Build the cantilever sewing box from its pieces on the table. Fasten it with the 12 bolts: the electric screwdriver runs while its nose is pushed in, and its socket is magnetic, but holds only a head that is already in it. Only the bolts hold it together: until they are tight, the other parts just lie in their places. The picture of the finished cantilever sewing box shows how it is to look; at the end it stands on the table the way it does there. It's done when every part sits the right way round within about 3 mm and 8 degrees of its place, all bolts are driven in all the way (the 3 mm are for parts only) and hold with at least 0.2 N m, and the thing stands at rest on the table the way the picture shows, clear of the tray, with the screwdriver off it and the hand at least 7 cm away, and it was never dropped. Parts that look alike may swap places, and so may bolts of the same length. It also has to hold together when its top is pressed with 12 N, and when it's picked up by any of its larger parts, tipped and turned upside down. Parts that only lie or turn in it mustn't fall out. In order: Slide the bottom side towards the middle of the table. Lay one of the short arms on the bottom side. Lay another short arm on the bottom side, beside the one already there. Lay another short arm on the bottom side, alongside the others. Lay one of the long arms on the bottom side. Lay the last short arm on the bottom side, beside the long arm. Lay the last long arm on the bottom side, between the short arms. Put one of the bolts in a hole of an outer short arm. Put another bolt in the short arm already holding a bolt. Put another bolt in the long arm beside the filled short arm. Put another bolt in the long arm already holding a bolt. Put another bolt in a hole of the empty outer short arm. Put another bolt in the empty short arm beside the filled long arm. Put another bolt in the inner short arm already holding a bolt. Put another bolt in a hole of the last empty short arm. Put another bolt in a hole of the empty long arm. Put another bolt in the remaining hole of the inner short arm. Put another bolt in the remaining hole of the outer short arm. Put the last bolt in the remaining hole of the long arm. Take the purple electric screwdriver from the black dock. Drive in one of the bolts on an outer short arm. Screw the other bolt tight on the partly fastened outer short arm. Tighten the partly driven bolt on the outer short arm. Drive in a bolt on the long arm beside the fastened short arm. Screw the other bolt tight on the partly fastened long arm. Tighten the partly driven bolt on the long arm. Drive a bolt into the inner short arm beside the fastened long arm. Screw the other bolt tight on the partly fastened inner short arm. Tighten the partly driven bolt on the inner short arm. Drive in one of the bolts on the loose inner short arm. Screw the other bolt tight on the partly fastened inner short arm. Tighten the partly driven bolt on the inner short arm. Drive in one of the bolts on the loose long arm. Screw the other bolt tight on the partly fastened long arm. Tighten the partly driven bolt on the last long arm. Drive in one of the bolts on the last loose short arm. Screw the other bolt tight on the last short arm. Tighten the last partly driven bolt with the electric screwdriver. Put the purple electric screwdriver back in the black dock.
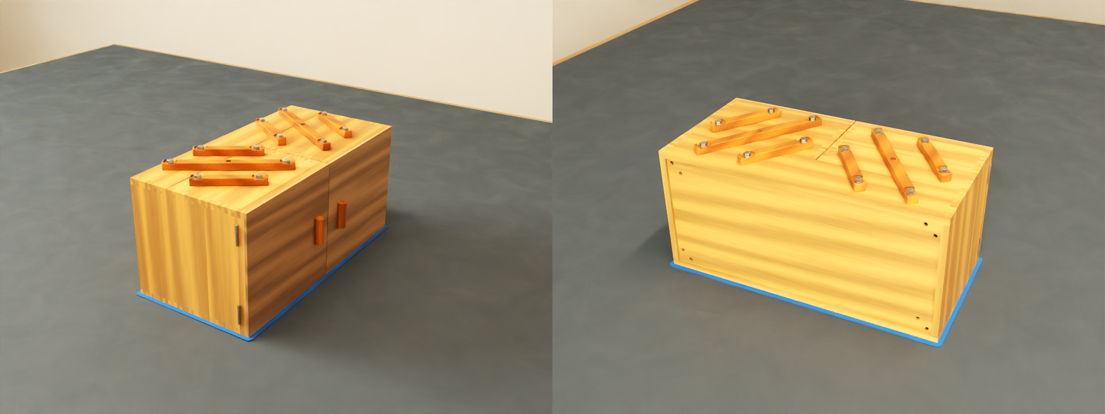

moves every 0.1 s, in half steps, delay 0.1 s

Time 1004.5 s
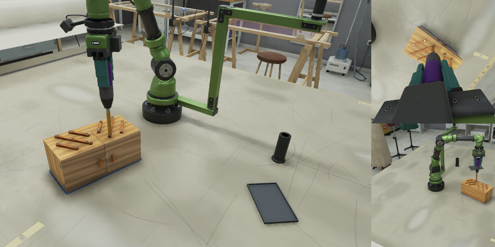C531 R454576429503600499498499400037e464520506

R502502498500540500500
R502500498500540500500
R502500498500538498500
R502500498500538498500
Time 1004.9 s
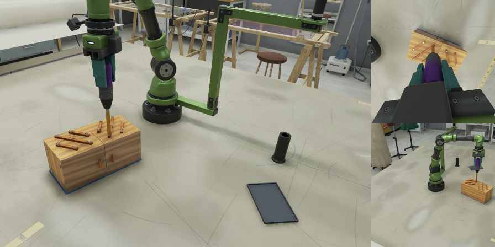C531 R454576429501600499470499405037e466520506

R502500498500538498500
R502500498500536498500
R500502498500532498500
hold
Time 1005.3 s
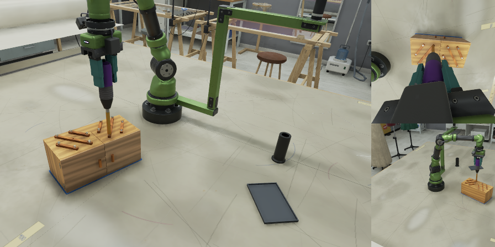C531 R454576428501600499445499416037e467519505

R502502500498500498500
R502502500498494498500
R502502498
R500502498500498498500
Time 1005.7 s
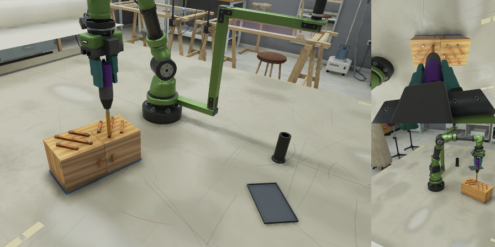C531 R454576428501600498440499420037e468519506

hold
hold
hold
hold
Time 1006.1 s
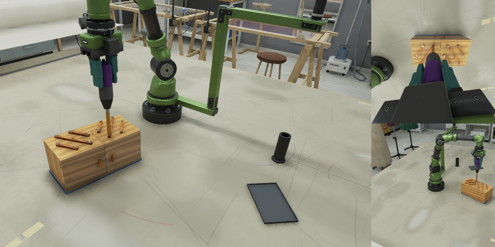C531 R454576428501600499441500419037e467519505

hold
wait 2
R500504498
R500506498
R500508500
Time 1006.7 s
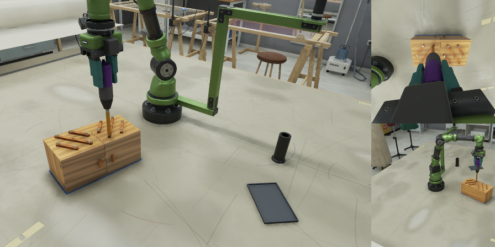C531 R454576428501600499441500419037e467520505

R500508500
R500508500
hold
R502508500
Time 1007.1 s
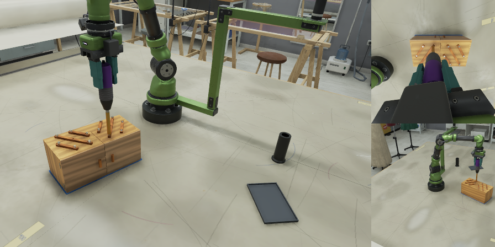C531 R454577428501600499441500419037e467519505

hold
R500508500
hold
hold
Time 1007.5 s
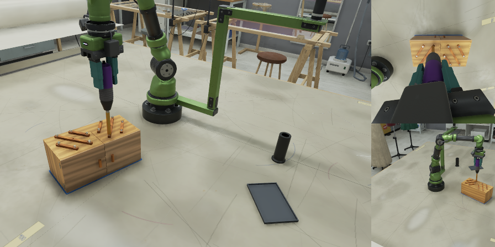C531 R454577428501600499441499419037e467519505

hold
R500504498
R500502498
R500500500
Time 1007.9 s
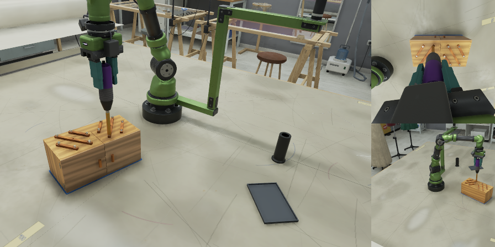C531 R454577428501600499441500419037e467519505

R502498500
R502498500
hold
hold
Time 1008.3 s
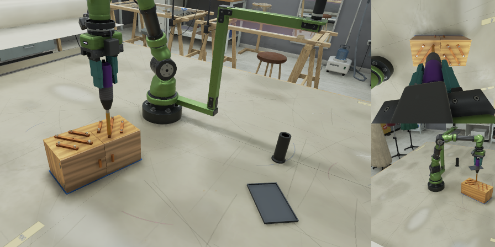C531 R454577428501600499441499419037e467519505

hold
hold
hold
hold
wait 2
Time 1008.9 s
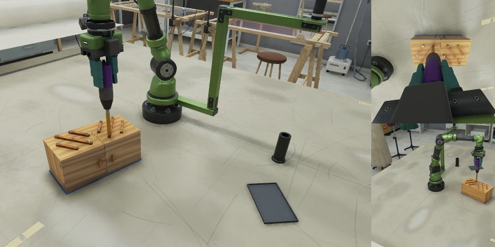C531 R454577428501600499441499419037e467519505

R500500500
R500490500
R500480504
R500476530
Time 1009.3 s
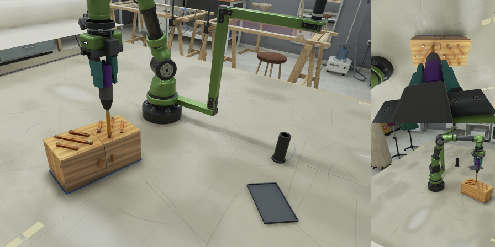C531 R454576428501600499441500419037e467519505

R493486562
R492496583
R492498588
R494496574
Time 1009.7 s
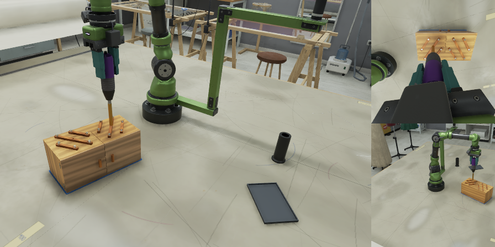C531 R454574439502600498441499419037e481516513

R495496554
R498496530
hold
hold
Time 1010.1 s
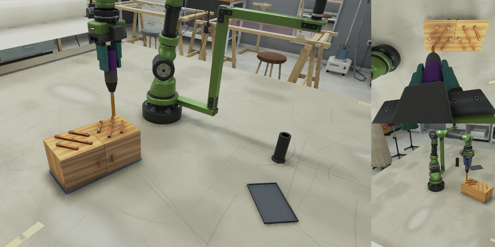C531 R453573451502600498441499419037e496516516

hold
hold
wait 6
R496500506
R491502512
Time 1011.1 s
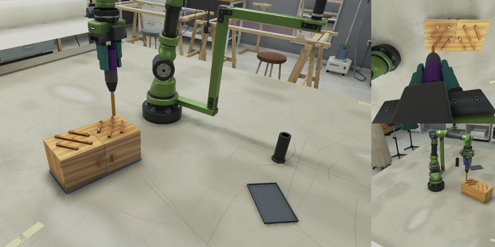C531 R453573451502600498441500419037e496516516

R489502513
R494504508
R498506504
hold
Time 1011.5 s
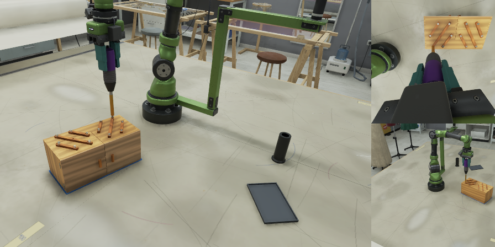C531 R451575454502600498441500419037e497516516

R498502500
hold
R500502500
R500502500
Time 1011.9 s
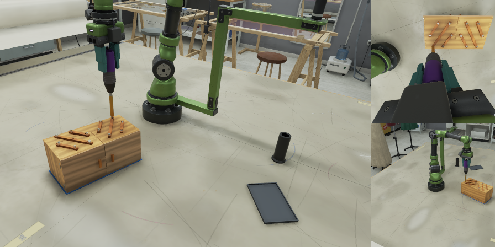C531 R451575454501600498441499419037e497516516

hold
hold
R500502500500490500500
R500502500500474500500
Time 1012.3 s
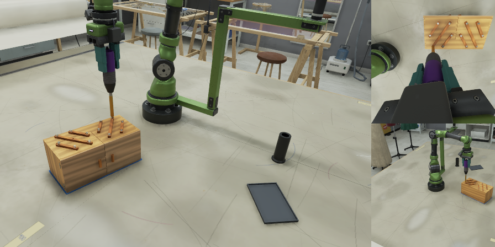C531 R451575454501600498442499419037e497516516

R500502500500464500500
R500502500500462500500
R500502500500462500500
R500502502500462500500
